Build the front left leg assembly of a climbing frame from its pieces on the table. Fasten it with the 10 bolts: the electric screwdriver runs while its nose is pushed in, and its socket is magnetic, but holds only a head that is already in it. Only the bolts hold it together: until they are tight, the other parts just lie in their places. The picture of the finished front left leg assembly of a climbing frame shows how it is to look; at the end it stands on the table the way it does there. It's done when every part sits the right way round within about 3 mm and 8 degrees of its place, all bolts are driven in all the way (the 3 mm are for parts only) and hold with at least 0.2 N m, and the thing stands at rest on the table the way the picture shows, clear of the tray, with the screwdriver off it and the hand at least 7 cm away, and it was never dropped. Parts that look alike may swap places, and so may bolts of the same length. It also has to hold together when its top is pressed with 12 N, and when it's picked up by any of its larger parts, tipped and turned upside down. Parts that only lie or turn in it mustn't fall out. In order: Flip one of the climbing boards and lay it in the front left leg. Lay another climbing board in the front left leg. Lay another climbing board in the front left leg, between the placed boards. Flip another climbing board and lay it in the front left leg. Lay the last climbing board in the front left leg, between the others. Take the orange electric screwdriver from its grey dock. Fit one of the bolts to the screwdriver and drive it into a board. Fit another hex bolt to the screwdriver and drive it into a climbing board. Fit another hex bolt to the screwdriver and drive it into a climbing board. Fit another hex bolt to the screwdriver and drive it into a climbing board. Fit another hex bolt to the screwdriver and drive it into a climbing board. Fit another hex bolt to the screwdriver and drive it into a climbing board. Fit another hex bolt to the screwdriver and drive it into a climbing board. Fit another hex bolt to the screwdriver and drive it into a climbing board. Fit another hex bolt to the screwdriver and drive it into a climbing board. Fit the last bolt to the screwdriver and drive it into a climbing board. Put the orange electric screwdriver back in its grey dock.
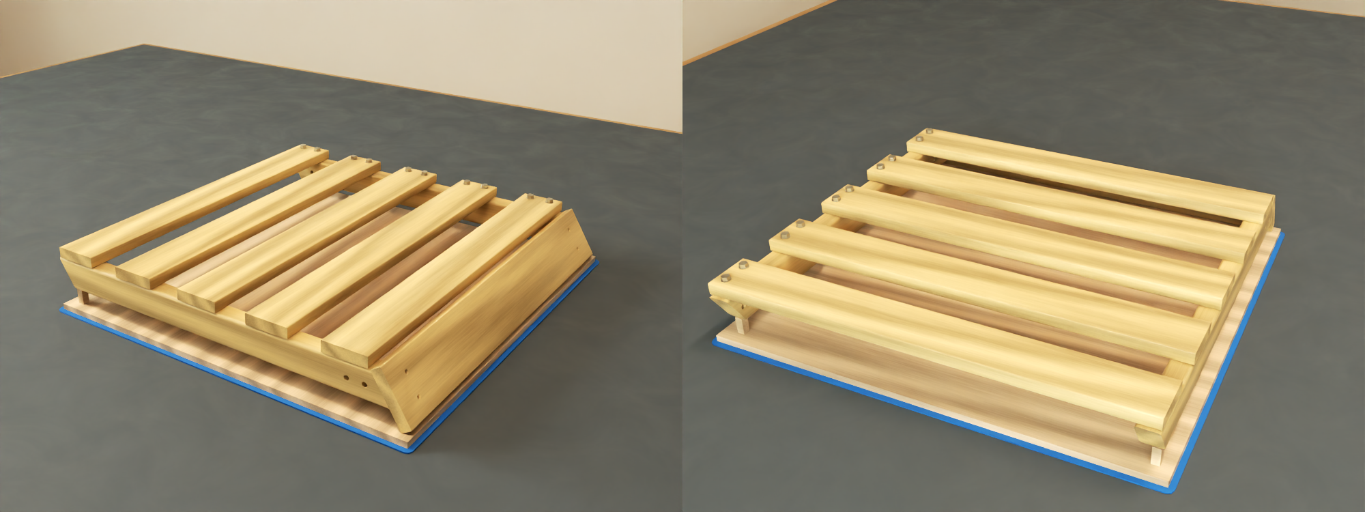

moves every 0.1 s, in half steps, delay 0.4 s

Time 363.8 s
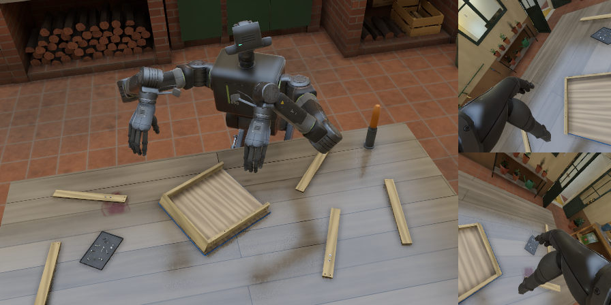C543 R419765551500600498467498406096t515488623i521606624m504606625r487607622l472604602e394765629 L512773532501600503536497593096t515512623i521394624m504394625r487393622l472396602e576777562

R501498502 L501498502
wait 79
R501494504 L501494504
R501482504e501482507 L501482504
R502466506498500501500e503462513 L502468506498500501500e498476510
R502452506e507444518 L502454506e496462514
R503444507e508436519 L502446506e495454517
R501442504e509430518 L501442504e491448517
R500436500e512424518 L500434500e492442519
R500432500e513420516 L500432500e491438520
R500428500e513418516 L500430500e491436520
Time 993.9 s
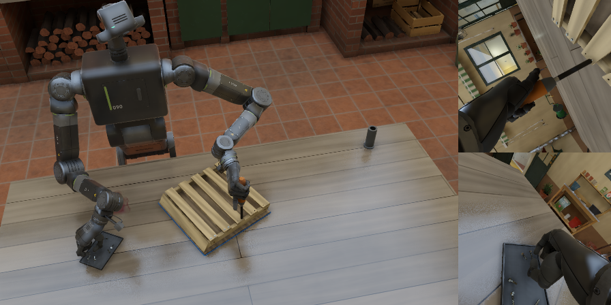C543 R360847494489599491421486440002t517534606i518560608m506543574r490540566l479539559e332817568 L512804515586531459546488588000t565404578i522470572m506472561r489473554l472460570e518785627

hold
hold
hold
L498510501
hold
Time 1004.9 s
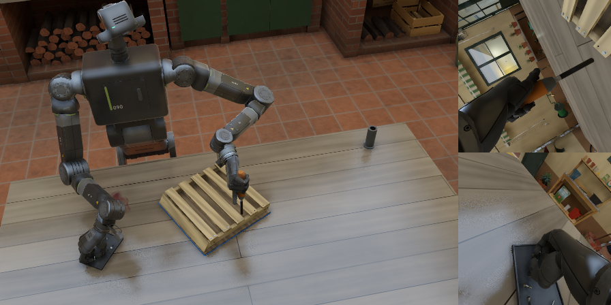C543 R362852491494600495416492447001t517535606i518559608m506543574r490540566l479539559e337816566 L512796515586530459546487588000t566404578i522470572m506472561r489473554l472460569e520782625

Ri500495497m500500497l501500497
Rt500504499m500500497r500500497
R498500501t500502500i500498500m500500497r500500497l501501497
Rt500498501i500501502m500500497
R498502501t500499501i500500501m500500497r500500497l500500498
Rt499500500i500499500m500500497r500501498l499501498
Rt500502500
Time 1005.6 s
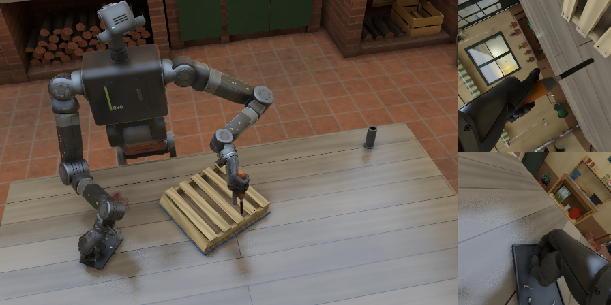C543 R362852491494600495416492447000t518540604i519555605m506543570r490540562l480539556e337816566 L512796515586530459546487588000t566404578i522470572m506472561r489473554l472460569e520782625

Rt500501500m500501498r499501499
Rr499501499
R498502501t500500501i500499501m500501500
Rm500500501r500501500l500500501
Rt500503499i500497499r500501500
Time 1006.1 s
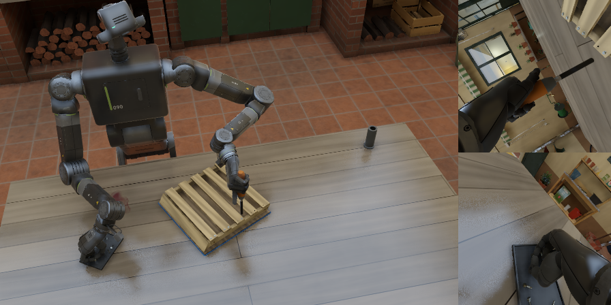C543 R362852491494600495416492447000t518540604i519554606m506544566r491541559l478541553e337816566 L512796515586530459546487588000t566404578i522470572m506472561r489473554l472460569e520782625

R498502501t500504498m500500499r500501499l500501499
Ri501496498r500501498
R498500501m500501498
Rl500500499
R498502501
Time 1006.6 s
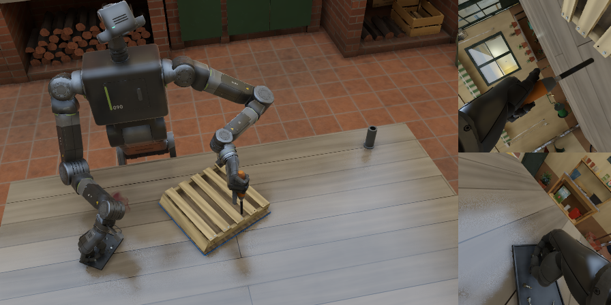C543 R362852491494600495416492447000t518540605i519554606m506544565r490542558l478541553e337816566 L512796515586530459546487588000t566404578i522470572m506472561r489473554l472460569e520782625

Rm500500499r500501499
hold
hold
hold
hold
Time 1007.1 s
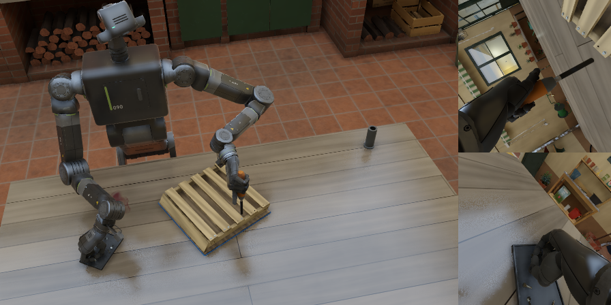C543 R362852491494600495416492447000t518541604i519554606m506545563r490543556l478542551e337816566 L512796515586530459546487588000t566404578i522470572m506472561r489473554l472460569e520782625

hold
Re605522570
hold
Rt501504499
R493500501t501502500i500498499m500500501r500499500l501500500
R494500499500500500500m500499502r500499501l501500501
Rt500501500m500499503r500499502l501499502
R497502500m500499503r500499502
Rr500499502l500499502
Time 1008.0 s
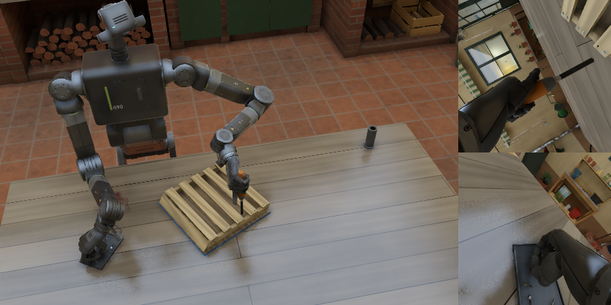C543 R363852491494600496416493447000t518541604i519554606m506545563r490544556l478542551e350819574 L512796515586530459546487588000t566404578i522470572m506472561r489473554l472460569e520782625

hold
Rm500500501
hold
hold
hold
